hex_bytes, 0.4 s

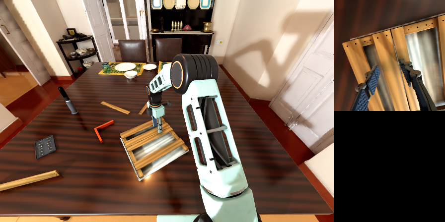R -60 619 560, 1 100 1, 54 0 -84, 53. Base. Camera 690, 0 66 75, 100 0 0

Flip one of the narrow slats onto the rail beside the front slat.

7AF57572E955A15639ACF800800800
